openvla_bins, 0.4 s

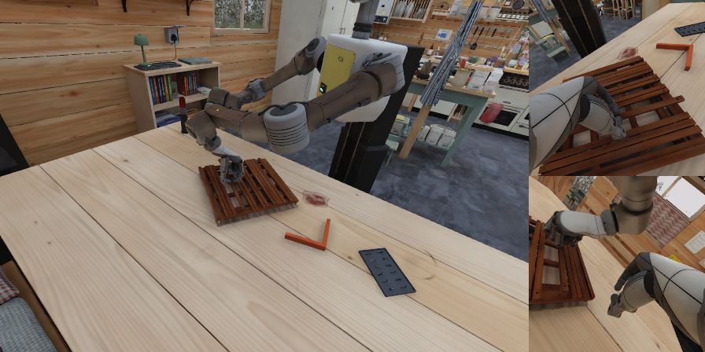R -263 -130 991, -28 94 22, -19 17 -97, 1, tips 18 38 122, 19 63 124, 7 47 80, -11 44 71. L -124 26 891, -4 97 25, -85 9 -51, 0, tips 18 -41 122, 19 -62 123, 7 -48 68, -11 -46 60. Base. Camera 605, 9 -82 -57

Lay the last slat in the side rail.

128 128 128 128 128 128 3 128 128 128 128 128 128 128 128 128 128 128 128 126 136 133 127 126 128 0 128 128 128 128 128 128 128 128 128 128 128 128 128 128 128
